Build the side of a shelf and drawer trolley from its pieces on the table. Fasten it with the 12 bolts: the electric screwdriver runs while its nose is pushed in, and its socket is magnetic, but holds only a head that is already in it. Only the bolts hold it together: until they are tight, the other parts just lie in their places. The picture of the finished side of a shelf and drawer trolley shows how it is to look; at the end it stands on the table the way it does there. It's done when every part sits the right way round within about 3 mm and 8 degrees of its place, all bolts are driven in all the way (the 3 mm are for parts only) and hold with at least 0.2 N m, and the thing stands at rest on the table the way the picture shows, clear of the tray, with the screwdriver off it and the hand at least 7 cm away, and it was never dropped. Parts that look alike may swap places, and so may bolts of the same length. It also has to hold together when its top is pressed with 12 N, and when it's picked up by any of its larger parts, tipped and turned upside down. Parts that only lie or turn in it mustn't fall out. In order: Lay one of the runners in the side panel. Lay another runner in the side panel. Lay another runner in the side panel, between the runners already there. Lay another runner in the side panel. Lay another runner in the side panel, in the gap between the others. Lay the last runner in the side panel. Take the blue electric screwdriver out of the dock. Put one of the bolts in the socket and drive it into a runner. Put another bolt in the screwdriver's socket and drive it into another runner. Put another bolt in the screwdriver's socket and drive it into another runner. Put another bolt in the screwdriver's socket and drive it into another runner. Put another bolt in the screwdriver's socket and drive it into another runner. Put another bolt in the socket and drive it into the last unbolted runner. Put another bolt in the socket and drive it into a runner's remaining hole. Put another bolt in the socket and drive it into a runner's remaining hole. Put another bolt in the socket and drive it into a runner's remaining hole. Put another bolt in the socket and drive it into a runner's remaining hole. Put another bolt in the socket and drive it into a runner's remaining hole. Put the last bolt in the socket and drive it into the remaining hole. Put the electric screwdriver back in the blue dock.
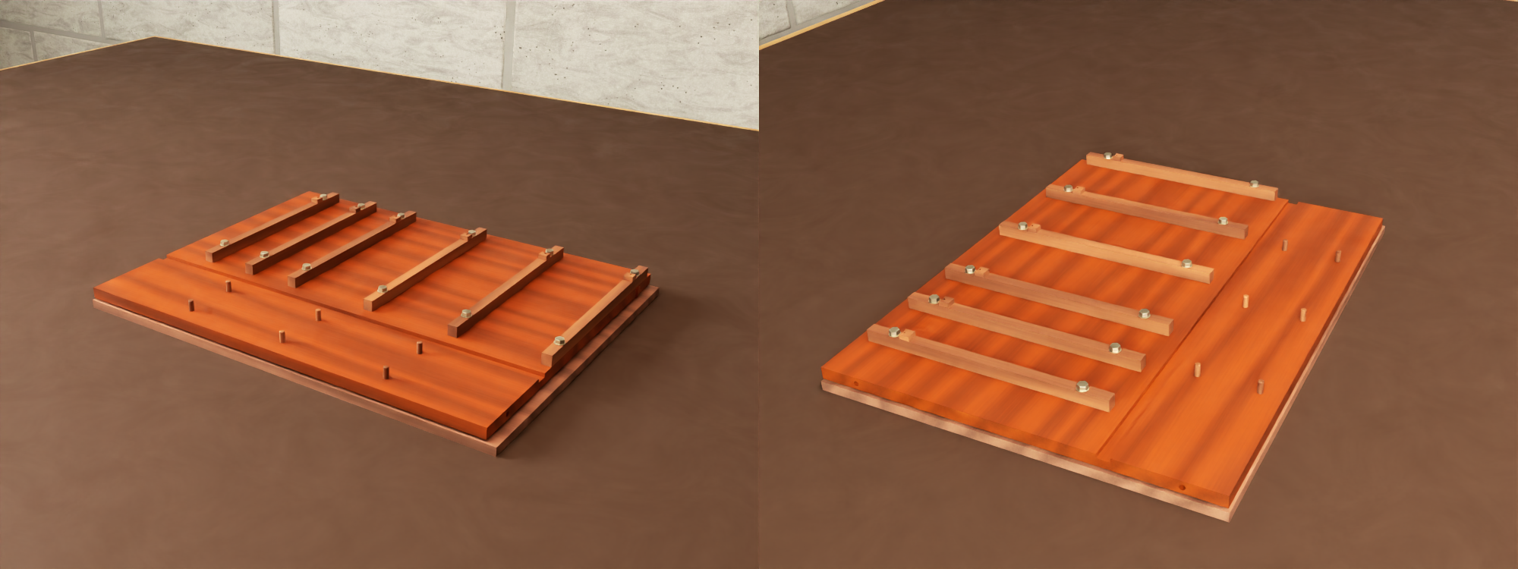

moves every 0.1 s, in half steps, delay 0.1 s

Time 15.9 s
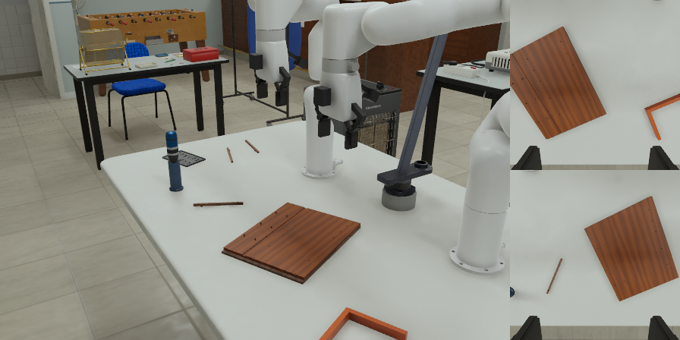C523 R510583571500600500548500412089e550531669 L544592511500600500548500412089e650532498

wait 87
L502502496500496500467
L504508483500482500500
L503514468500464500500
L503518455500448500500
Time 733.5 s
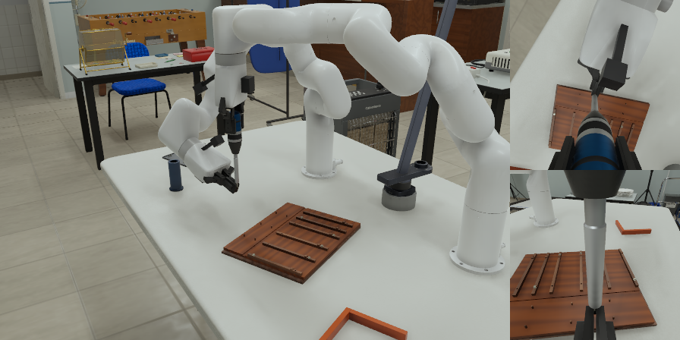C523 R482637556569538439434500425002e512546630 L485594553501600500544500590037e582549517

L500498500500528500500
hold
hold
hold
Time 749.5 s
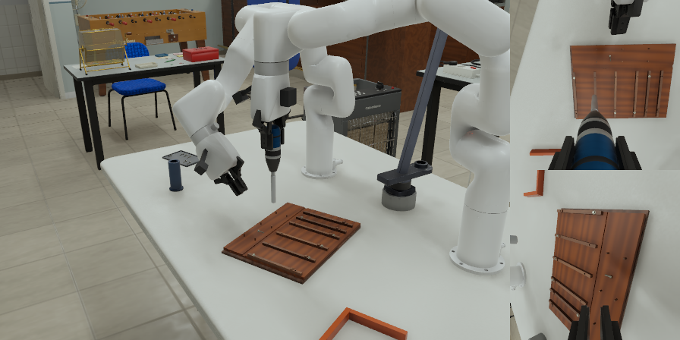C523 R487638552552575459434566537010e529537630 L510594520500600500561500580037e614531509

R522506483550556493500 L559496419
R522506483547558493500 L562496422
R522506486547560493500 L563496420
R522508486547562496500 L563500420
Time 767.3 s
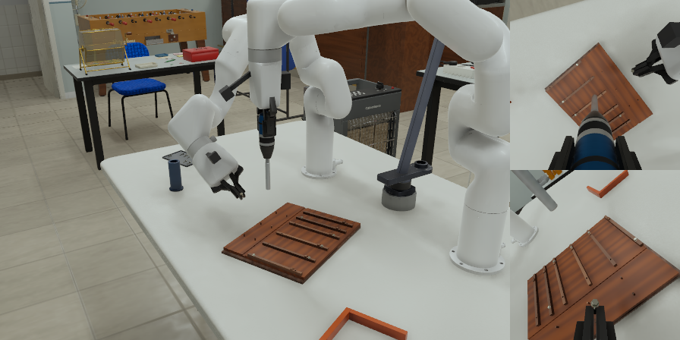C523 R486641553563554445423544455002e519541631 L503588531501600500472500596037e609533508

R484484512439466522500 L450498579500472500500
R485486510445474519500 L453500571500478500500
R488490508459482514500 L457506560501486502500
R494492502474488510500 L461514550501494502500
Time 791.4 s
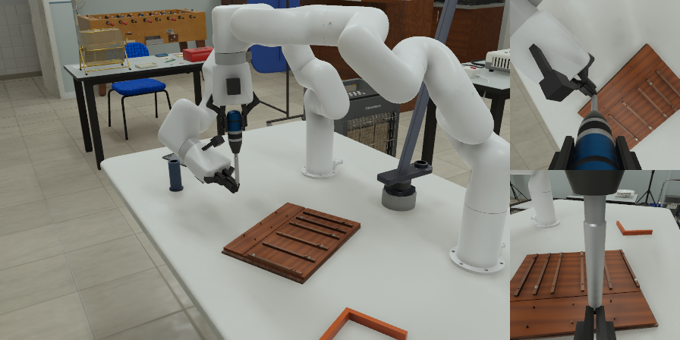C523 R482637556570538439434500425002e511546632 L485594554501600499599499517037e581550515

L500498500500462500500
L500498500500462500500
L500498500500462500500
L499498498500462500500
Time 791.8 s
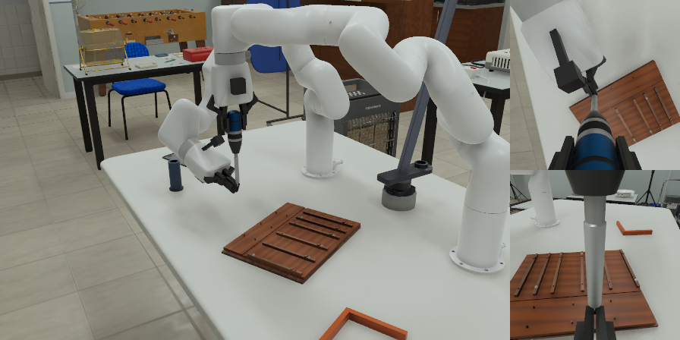C523 R482637556570538439434500425002e511546632 L485594554502600500590499543037e581550516

L500498500500462500500
L500498500500462500500
L502498499500462500500
L500498500500462500500
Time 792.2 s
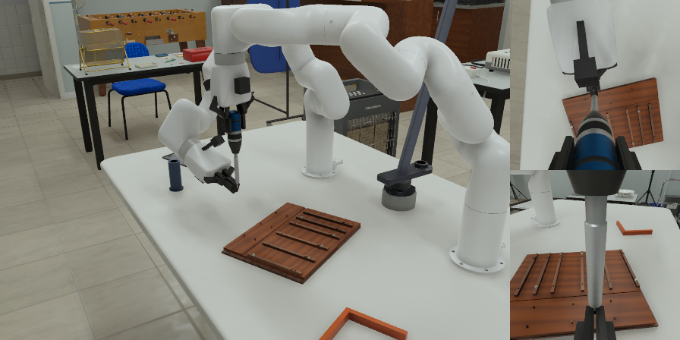C523 R482637556570538439434500425002e511546632 L485594554502600500574499567037e581550516

L500498500500474500500
hold
hold
hold
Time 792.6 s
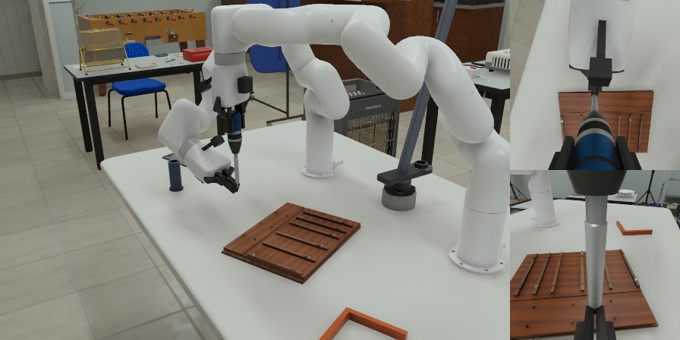C523 R482637556570538439434500425002e511546632 L485594554502600500560499580037e581550517

hold
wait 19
L500498500500498500500
L500498500500486500500
L500500500500470500500
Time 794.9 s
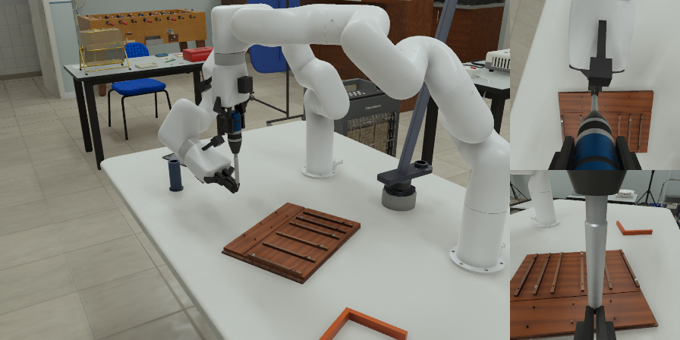C523 R482637556570538439434500425002e511546632 L485594554502600500559499580037e581550517

L502500499500462500500
L502500499500462500500
L500498500500462500500
L500500500499462498500
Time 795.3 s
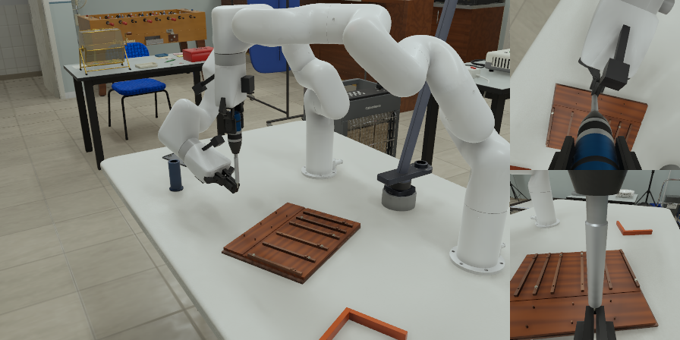C523 R482637556570538439434500425002e511546632 L485594553501600501535499594037e582549517

L500498500500462500500
L502498499500462500500
L500498500500462500500
L500498500500462500500
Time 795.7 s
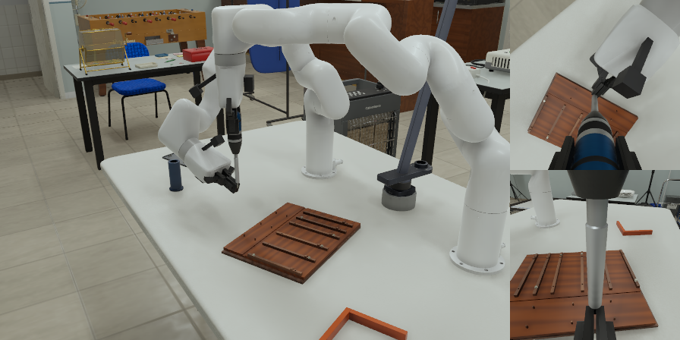C523 R482637556570538439434500425002e511546632 L485594553501600501508499600037e582549518

L500496500500462500500
L503496500500462500500
L502496499500460500500
L502496499500460500500
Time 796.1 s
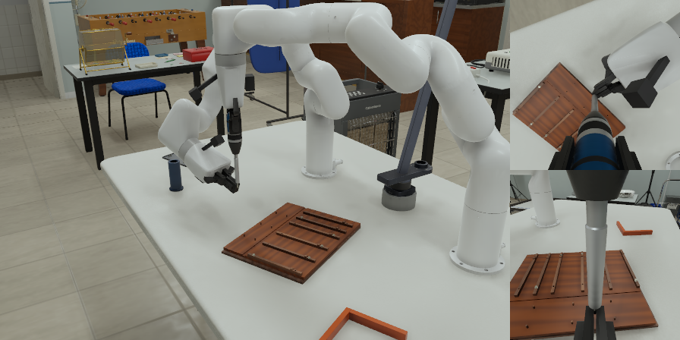C523 R482637556570537439434500425002e511546632 L485594553501600501475499597037e584548518

L500498500500462500500
L501496502500466500500
L500496500500478500500
L500496500500490500500
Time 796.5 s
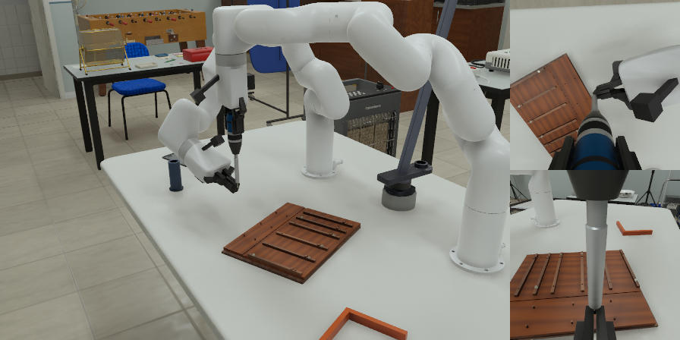C523 R482637556570537439434500425002e511546632 L485594553501600501454500589037e584548519

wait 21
L500498500
hold
hold
L502498499
hold
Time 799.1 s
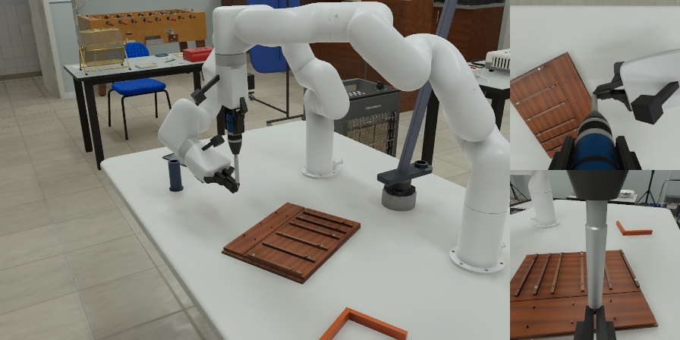C523 R482637556570538439434500425002e511546632 L485594553501600501452499588037e584548519

L500498500
hold
hold
hold
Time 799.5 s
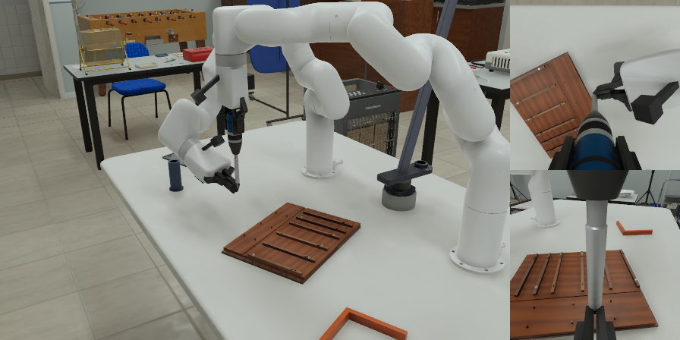C523 R482637556570538439434500425002e511546632 L485594553501600501452499588037e584548519

hold
R500502500498500501514
R500502500498500501504
R500500500500500500500
hold
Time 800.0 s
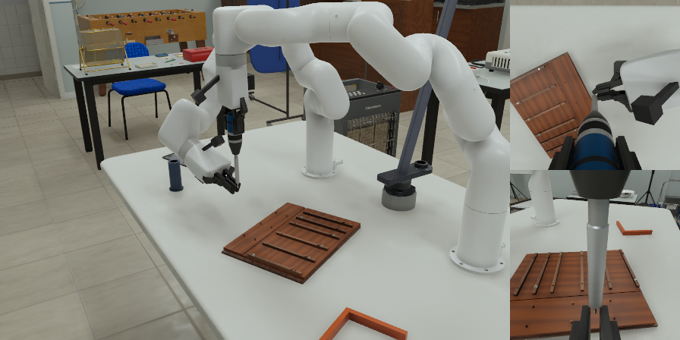C523 R482638556570538439434499425010e511546632 L485594553501600501452499588037e584548519

hold
hold
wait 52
R495498504
R478490517
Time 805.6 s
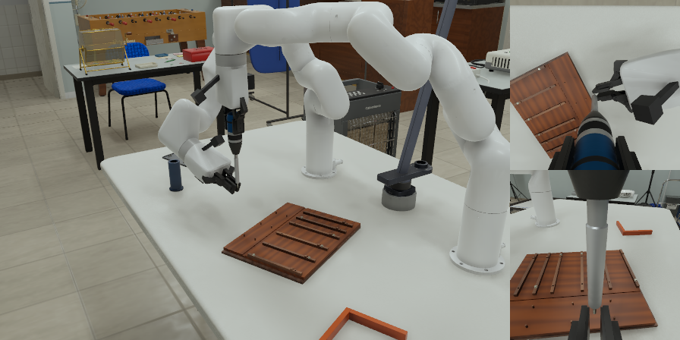C523 R482637556570538439434499425010e511546632 L485594553501600501452499588037e584548519

R461484534506502498500
R454486551519510491500
R467492556532518482500 L507498499e510492505
R471496561545526479500 L527502497
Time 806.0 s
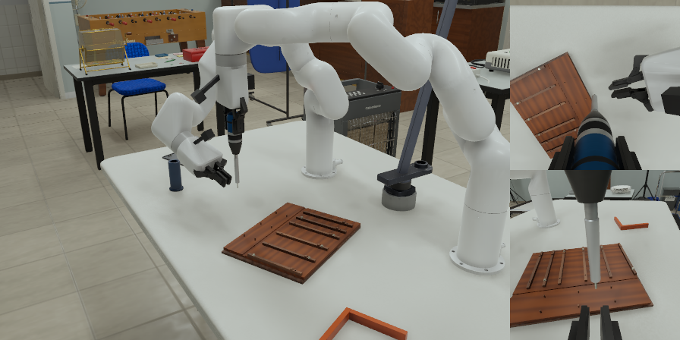C523 R475635564569540439431509428010e510546634 L485594553501600501452499588037e584548519

R475500559551530476500 L554506498
R478502551550530475500 L578510495
R475506554550532475500 L594514495498500501500
R475504554550534478500 L598514493
